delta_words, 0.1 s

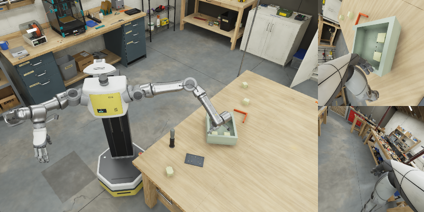R -632 1033 756, 0 100 0, 10 0 -100, 104, tips 9 -10 133, 25 112 135, 7 113 135, -11 113 131. L 400 1385 1200, -58 81 -8, -44 -40 -80, 58, tips 13 -14 134, 26 -88 135, 7 -88 136, -11 -44 71. Base. Camera 1554, -1 68 74, 100 1 0

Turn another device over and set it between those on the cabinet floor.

R right 0 tipaway 0 L left 25 up 1 near 30 tipnear 5 cw 11 tipleft 9 open 1t500500500i500500500m500501500r500500500 B500500500
